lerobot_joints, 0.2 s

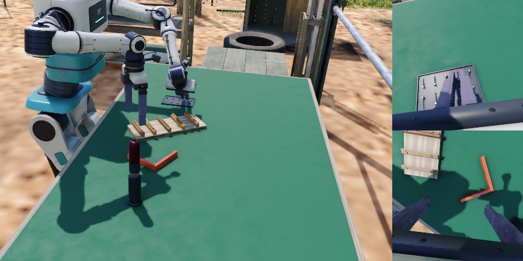R joints 118 71 -121 120 -85 82 11, 378 -329 928, 0 0 -100, 57 -82 0, 128. L joints 84 -1 -127 67 80 -96 -22, 486 188 787, 6 72 -70, 100 -8 0, 11. Torso joints 359. Base. Camera 729 -1654 1598, -9 88 -47, 99 13 6
{"right_j1.pos": 117.8, "right_j2.pos": 71.2, "right_j3.pos": -121.2, "right_j4.pos": 120.0, "right_j5.pos": -84.8, "right_j6.pos": 81.7, "right_j7.pos": 11.5, "right_grip.pos": 100, "left_j1.pos": 84.3, "left_j2.pos": -0.9, "left_j3.pos": -127.0, "left_j4.pos": 67.4, "left_j5.pos": 80.1, "left_j6.pos": -96.0, "left_j7.pos": -22.2, "left_grip.pos": 9, "t1.pos": 358.6, "forward.pos": 0.0, "left.pos": 0.0, "turn_left.pos": 0.0}

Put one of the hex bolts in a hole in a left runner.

{"right_j1.pos": 117.8, "right_j2.pos": 71.3, "right_j3.pos": -121.2, "right_j4.pos": 120.0, "right_j5.pos": -84.7, "right_j6.pos": 81.7, "right_j7.pos": 11.4, "right_grip.pos": 100, "left_j1.pos": 83.8, "left_j2.pos": -0.9, "left_j3.pos": -127.3, "left_j4.pos": 67.5, "left_j5.pos": 79.4, "left_j6.pos": -95.5, "left_j7.pos": -22.3, "left_grip.pos": 9, "t1.pos": 358.0, "forward.pos": 0.0, "left.pos": 0.0, "turn_left.pos": 0.0}
